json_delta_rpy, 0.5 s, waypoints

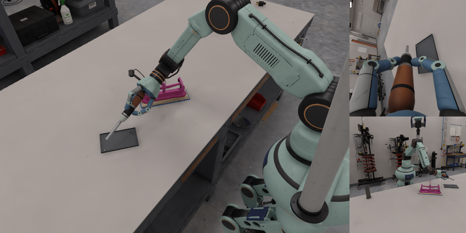R 553 200 125, 8 90 -42, -7 -41 -91, 22, tips 0 -25 144, 15 7 142, -15 7 142. Base. Camera -14 659 836, 42 -54 -73, -79 -61 -1

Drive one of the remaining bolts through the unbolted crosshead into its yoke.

{"arm": {"position": {"x": -37.5, "y": -4.4, "z": -64.0}, "rotation": {"roll": 6.7, "pitch": 7.3, "yaw": -17.7}, "grip": 0.05, "thumb": {"thumb_x": -1.0, "thumb_y": 28.8, "thumb_z": -16.9}, "index": {"index_x": -13.4, "index_y": -15.9, "index_z": -11.0}, "middle": {"middle_x": 17.2, "middle_y": -20.0, "middle_z": -16.1}}, "base": {"forward": 0.2, "left": 0.0, "turn_left": 0.0}}
